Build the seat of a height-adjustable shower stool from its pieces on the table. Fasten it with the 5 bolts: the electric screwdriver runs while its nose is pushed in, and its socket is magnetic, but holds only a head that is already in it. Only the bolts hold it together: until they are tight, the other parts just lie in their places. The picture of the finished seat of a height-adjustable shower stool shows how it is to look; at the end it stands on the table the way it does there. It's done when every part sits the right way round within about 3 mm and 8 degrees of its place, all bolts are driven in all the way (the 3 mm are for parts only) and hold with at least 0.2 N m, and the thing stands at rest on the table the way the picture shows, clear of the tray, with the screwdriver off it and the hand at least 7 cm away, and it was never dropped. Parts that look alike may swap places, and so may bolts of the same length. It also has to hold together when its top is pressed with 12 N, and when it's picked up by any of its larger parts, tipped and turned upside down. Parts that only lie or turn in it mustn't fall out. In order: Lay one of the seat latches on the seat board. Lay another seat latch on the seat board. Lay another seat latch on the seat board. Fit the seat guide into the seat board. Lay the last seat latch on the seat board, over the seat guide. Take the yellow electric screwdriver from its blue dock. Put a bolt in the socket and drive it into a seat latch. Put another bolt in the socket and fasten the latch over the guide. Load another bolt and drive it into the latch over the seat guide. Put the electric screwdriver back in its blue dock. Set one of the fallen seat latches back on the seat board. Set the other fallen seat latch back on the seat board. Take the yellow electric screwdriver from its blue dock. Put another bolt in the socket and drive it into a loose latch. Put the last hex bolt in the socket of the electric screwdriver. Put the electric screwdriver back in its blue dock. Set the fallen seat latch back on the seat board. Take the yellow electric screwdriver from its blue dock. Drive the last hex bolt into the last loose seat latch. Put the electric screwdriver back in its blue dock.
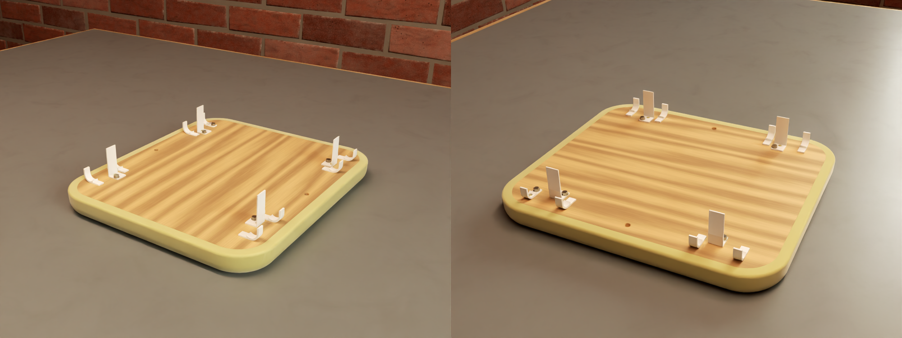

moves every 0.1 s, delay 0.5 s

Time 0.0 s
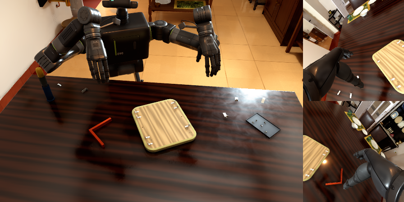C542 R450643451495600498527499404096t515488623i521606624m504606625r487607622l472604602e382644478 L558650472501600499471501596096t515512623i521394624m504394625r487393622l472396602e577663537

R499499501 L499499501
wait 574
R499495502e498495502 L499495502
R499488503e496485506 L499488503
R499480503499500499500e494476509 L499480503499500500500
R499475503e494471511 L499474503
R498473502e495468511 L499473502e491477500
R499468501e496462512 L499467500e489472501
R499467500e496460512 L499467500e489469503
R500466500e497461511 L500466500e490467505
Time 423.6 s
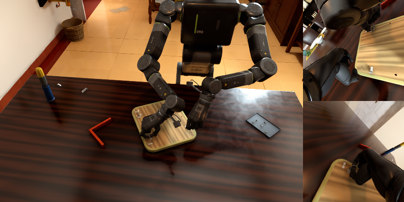C542 R495724427486599499404486477000t518539606i519551608m507544567r490541559l479540554e495675510 L549714438500600499558501581013t518473606i517433607m507456574r490460566l479461560e637667487

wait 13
Rt500503499
hold
hold
hold
hold
hold
hold
hold
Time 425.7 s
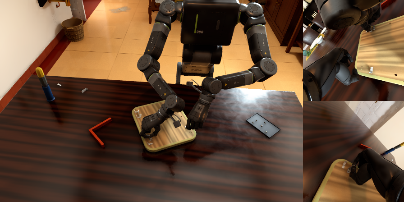C542 R495724427486599499404486477000t517539606i519551608m507544566r490541559l479541554e495675510 L549714438500600499558501581013t518473606i517433607m507456574r490460566l479461560e637667487

hold
hold
hold
hold
hold
Rt500503498
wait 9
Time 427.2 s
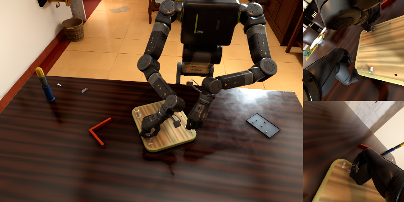C542 R495724427486599499404486477000t517539606i519551608m507544566r490541559l479541554e495675510 L549714438500600499558501581013t518473606i517433607m507456574r490460566l479461560e637667487

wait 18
Rt500502499
Ri500498499
Rt500501500i500499500
Rt500499500i500501500
hold
Rt500498500i500502500
Rt500498500i500502500
hold
Rt501500500i499503500m500499503r500500502l500500502
Ri499504500m500499505r500500503
Rt500496500i499507500m500500502r499500504
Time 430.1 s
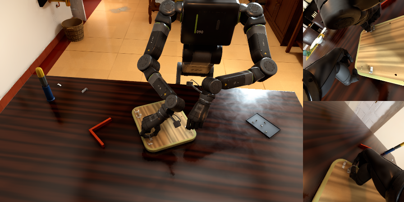C542 R495724427486599499404486477000t517538606i519552608m507544566r490541559l479541554e495675510 L549714438500600499558501581013t518473606i517433607m507456574r490460566l479461560e637667487

Rt500496500m500500502l500500502
R500499501m500500502r500500502
Rr500500502l500500502
Rm500500502
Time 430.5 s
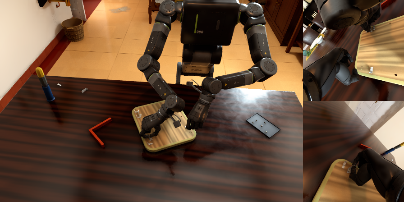C542 R495724427486599499404486477000t517536606i519555608m507544567r490541560l479541554e495675510 L549714438500600499558501581013t518473606i517433607m507456574r490460566l479461560e637667487

Rm500500502r500499501l500499501
Rr500499501
Rl500499501
hold
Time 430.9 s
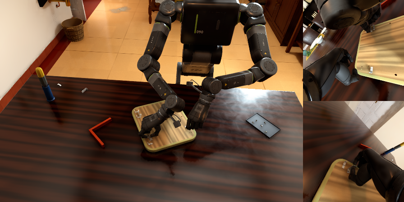C542 R495724427486599499404486477005t518533606i518561608m507544571r490541564l478541557e495675510 L549714438500600499558501581013t518473606i517433607m507456574r490460566l479461560e637667487

Rl501500501
Rl501500501
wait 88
R501495501
R501487502
R497479502
R491475502
R482476503
R472481504
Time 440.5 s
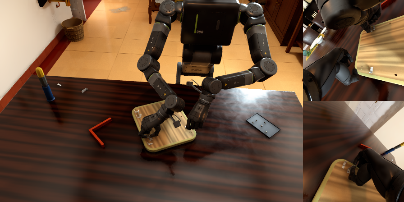C542 R495724427486599499404486477005t518532606i518562608m507543574r490540566l479539560e495675510 L549714438500600499558501581013t518473606i517433607m507456574r490460566l479461560e637667487

R466490505
R467502505
R475511503
R484512502e494500504
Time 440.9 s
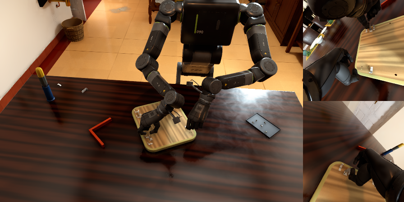C542 R494717427486599499404486477005t518532606i518562608m507543574r490540566l479539560e492673510 L549714438500600499558501581013t518473606i517433607m507456574r490460566l479461560e637667487

R492509502
hold
hold
hold
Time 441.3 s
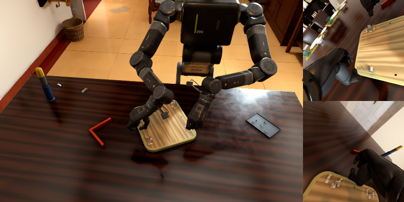C542 R481714429486599499404486477005t518532606i518562608m507543574r490540566l479539560e484672513 L549714438500600499558501581013t518473606i517433607m507456574r490460566l479461560e637667487

hold
hold
hold
hold
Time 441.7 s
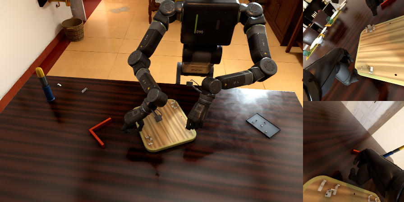C542 R476718430486599499404487477005t518532606i518562608m507543574r490540566l479539560e483672515 L549714438500600499558501581013t518473606i517433607m507456574r490460566l479461560e637667487

B499495500
B497488500
B495480500
B493473500
B491465500
B490459500
B489452500
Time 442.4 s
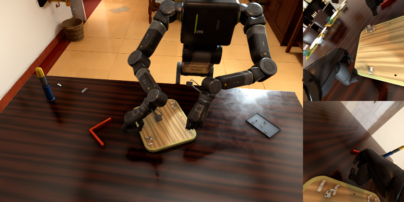C542 R475718430486599499404486477005t518532606i518562608m507543574r490540566l479539560e482672515 L549714438499600499558501581013t518473606i517433607m507456574r490460566l479461560e636667487

B487447500
B486444500
B486441500
B485438500
